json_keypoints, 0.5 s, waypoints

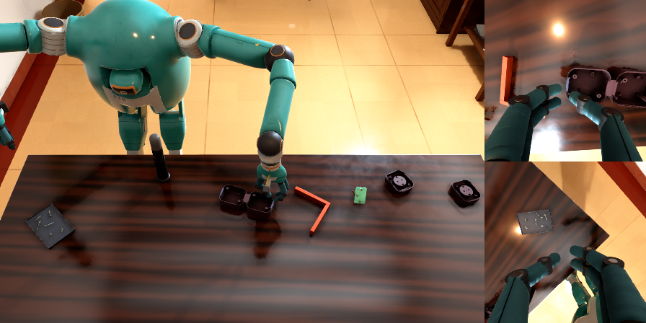R 464 -292 1033, 0 0 -100, -73 -68 -1, 14, tips 0 -16 145, 12 15 146, -12 15 147. L 527 501 851, 5 10 -99, -30 -95 -11, 11, tips 0 15 146, 12 -14 147, -12 -14 147. Base. Camera 1280 389 1935, -64 1 -77, 1 100 1
{"right": {"points": [464.0, -292.1, 1152.9, 476.9, -280.0, 1033.0, 451.7, -303.2, 1032.8], "thumb": [0.0, -16.2, 145.5], "index": [11.5, 15.1, 146.2], "middle": [-11.5, 15.2, 146.9]}, "left": {"points": [521.3, 489.2, 970.7, 522.5, 486.4, 849.8, 531.9, 515.8, 853.2], "thumb": [0.0, 14.6, 145.7], "index": [11.5, -13.6, 146.8], "middle": [-11.5, -13.6, 147.0]}, "base": [0.0, 0.0, 0.000]}

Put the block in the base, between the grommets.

{"right": {"points": [464.4, -291.6, 1153.5, 477.2, -279.6, 1033.6, 452.3, -302.6, 1033.4], "thumb": [0.0, -15.8, 145.0], "index": [11.5, 15.2, 146.1], "middle": [-11.5, 15.1, 147.0]}, "left": {"points": [521.3, 489.7, 970.5, 522.5, 486.9, 849.6, 531.9, 516.1, 852.9], "thumb": [0.0, 13.9, 145.8], "index": [11.5, -13.4, 146.8], "middle": [-11.5, -13.3, 147.0]}, "base": [-1.9, 20.1, 0.000]}
